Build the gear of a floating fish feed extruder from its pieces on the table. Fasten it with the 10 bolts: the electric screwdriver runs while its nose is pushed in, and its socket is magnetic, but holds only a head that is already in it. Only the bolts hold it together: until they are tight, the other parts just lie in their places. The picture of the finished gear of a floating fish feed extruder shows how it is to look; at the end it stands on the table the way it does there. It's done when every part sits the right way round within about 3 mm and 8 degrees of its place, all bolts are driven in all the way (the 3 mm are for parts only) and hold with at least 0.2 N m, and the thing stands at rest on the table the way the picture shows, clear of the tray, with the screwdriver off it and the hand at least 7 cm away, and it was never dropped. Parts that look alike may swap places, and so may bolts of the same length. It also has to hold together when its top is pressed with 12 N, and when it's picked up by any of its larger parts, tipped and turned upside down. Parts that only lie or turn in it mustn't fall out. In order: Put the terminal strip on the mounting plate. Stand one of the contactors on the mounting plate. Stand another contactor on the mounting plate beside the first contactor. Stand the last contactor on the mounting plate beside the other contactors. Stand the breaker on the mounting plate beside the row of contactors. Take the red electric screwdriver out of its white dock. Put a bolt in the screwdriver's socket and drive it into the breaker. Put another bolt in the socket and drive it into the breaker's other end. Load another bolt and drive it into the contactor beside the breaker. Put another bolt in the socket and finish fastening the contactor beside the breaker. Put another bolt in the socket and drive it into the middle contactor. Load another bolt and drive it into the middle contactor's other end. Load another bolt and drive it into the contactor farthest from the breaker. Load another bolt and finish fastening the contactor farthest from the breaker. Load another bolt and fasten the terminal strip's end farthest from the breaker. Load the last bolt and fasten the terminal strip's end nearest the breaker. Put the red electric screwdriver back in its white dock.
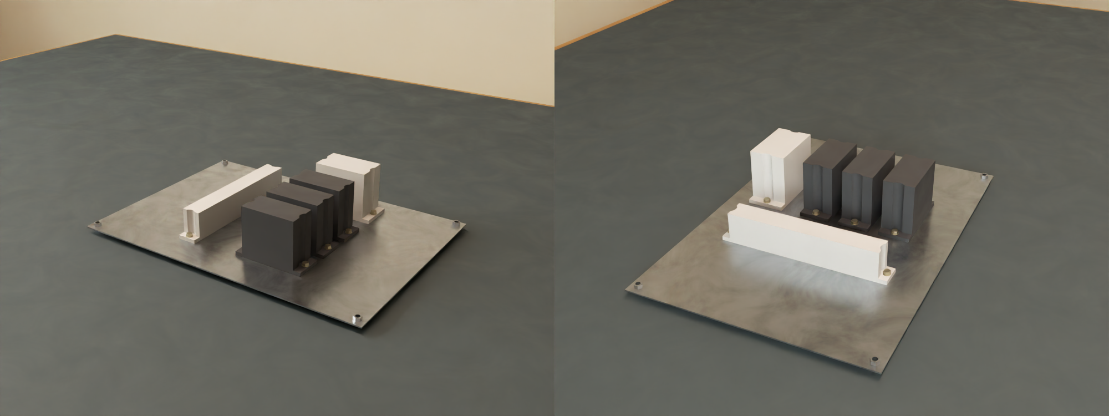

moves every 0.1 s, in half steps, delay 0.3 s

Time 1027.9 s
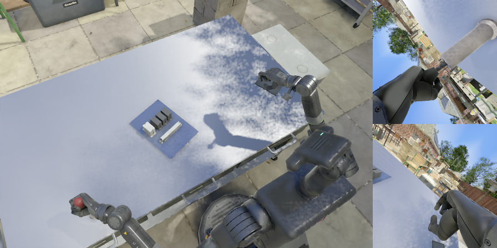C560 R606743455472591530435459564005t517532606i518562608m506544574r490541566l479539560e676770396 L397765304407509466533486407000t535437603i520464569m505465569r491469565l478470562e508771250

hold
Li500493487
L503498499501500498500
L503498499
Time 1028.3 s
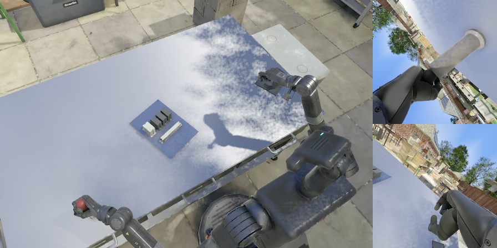C560 R606743455472591530435459564005t517532606i518562608m506544574r490541566l479539560e676770396 L397771304406509466533486407000t535437603i520464569m505465569r491469565l478470562e510774252

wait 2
Li501497497m500499498r499496496l500496495
Lt499506507i500502510m500498504r499497498
L503498499t496526519i501491539m500491528r499497514l500498502
Lt488550523i503460555m499468549r498479544l499493525
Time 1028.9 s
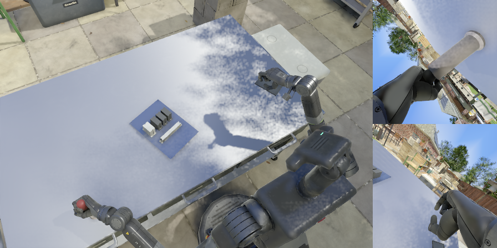C560 R606744455472591530435459564005t517532606i518562608m506544574r490541566l479539560e676770396 L397772304407510465533486407000t535437603i520464569m505465569r491469565l478470562e510774252

L499498497499500502500t482562513i502433542m499438548r497448555l495464543
Lt487544502i501446515m499446526r498429538l495434533
Lt491527495i499469497m500461505r499446511l496437511
Lt495512497m500483499r500474498l499467497
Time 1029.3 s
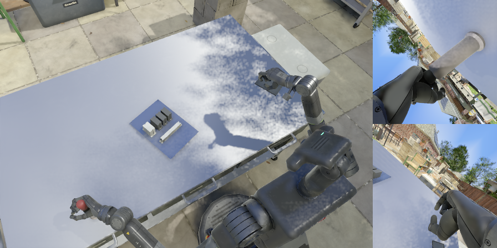C560 R606744455472591530435459564005t517532606i518562608m506544574r490541566l479539560e676770396 L398771304407510465533486407014t528473626i522441622m505447611r489460598l476467581e510774252

Lt499507498m500491499r500492498l500489496
Lt499503500l499495497
hold
hold
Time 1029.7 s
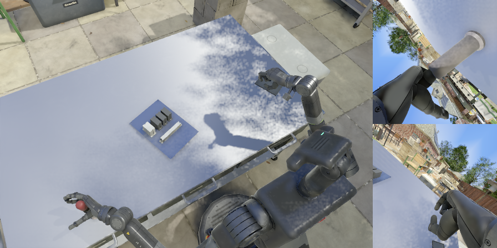C560 R606743455472591530435459564005t517532606i518562608m506544574r490541566l479539560e676770396 L398771304407509465533486407096t516511623i521398626m504396625r488396622l473400605e510775253

L515498505
L540494514
L562490524
L574488530
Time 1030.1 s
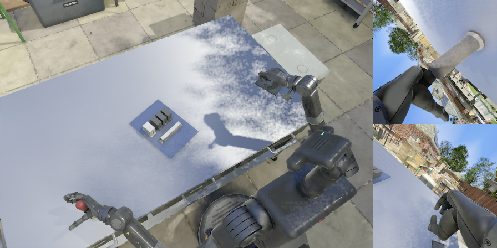C560 R606743455472591530435459564005t517532606i518562608m506544574r490541566l479539560e676770396 L398771304407509465533486407096t515512623i521398625m504394625r488394622l472399604e510775253

L580488532
L584488533501500498500e543532511
L579482540505502491500
L575478552512504483500
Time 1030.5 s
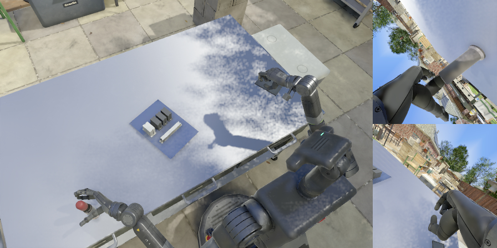C560 R606743455472591530435459564005t517532606i518562608m506544574r490541566l479539560e676770396 L410770309407509465533486407096t515512623i521397625m504394625r488394622l472399604e516778252

L572468566521506471500
L571464576526508462500i500497499
L569460581530510457500
L566460583533510454500
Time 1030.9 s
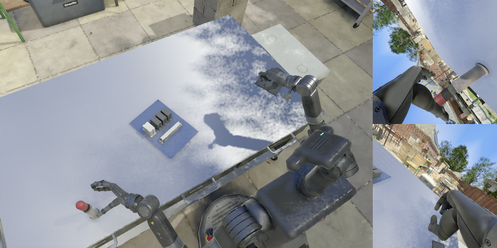C560 R606743455472591530435459564005t517532606i518562608m506544574r490541566l479539560e676770397 L426767318407518468530489405096t515512623i521397625m504394625r488394622l472399604e521783255

L566462583533510454500
L567462581531510454500e468498593
L566462578530510456500
L564462577532510456500
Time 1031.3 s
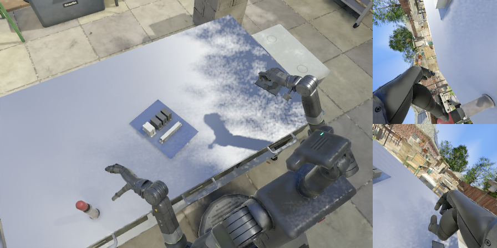C560 R606743455472591530435459564005t517532606i518562608m506544574r490541566l479539560e676770397 L440761334415550481522501403096t515512623i521395625m504394625r488394622l472399604e514783265

L564462577533510454500
L564462577533510454500
L562464577530510456500
L562466577530510456500e513492596
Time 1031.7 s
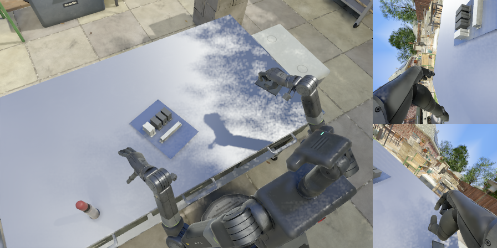C560 R606744455472591530435459564005t517532606i518562608m506544574r490541566l479539560e676770396 L453755350434575500518516403096t515512623i521395625m504394625r488394622l472399604e509782284

L562466577532512456500
L562466577532510456500
L555470568528508461500
L546476556522508467500e516494539
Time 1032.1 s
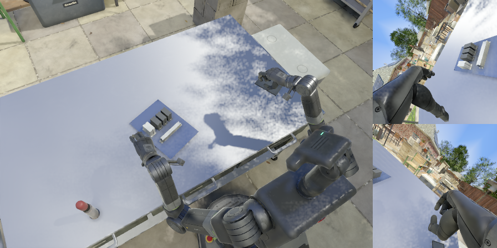C560 R606744455472591530435459564005t517532606i518562608m506544574r490541566l479539560e676770396 L467750367461590521518530406096t515512623i521395625m504394625r488394622l472399604e509780303

L530484536516506478500e502496511
L514490515
L504496501503500497500
L501498498
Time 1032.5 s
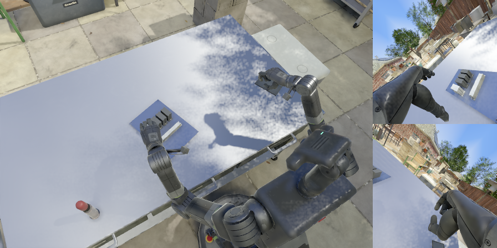C560 R607744455472591530435459564005t517532606i518562608m506544574r490541566l479539560e676770396 L479745380486591539522541411096t515512623i521395625m504394625r488394622l472398604e514778316

hold
hold
hold
hold
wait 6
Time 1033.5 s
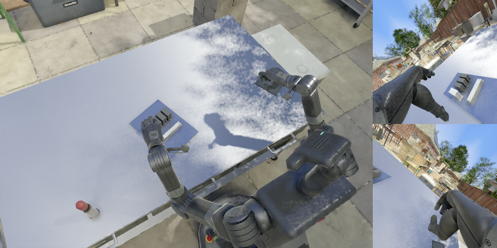C560 R606744455472591530435459564005t517532606i518562608m506544574r490541566l479539560e676770396 L480744382488591541523542412096t515512623i521395625m504394625r488394622l472398603e513778316

hold
hold
Ll500498499
hold
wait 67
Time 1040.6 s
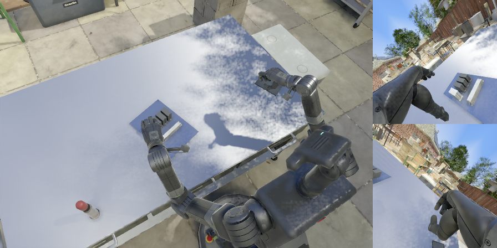C560 R606744455472591530435459564005t517532606i518562608m506544574r490541566l479539560e676770396 L480744382488591541523542412096t515512623i521395625m504394625r488394622l472396602e513778316

hold
hold
hold
hold
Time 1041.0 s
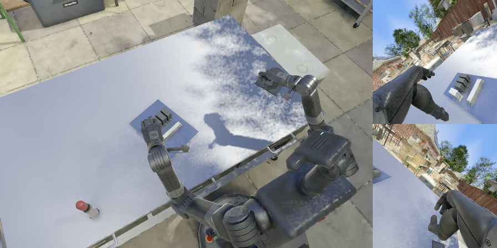C560 R606744455472591530435459564005t517532606i518562608m506544574r490541566l479539560e676770396 L480744382488591541523542412096t515512623i521395625m504394625r488394622l472396602e513778316

hold
hold
hold
hold
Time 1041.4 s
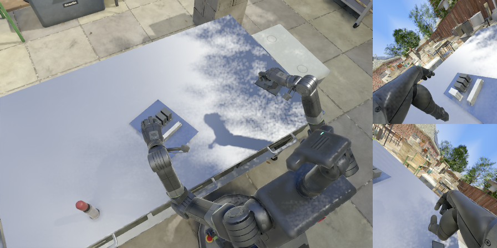C560 R606744455472591530435459564005t517532606i518562608m506544574r490541566l479539560e676770396 L480744382488591541523542412096t515512623i521395625m504394625r488394622l472396602e513778316

done
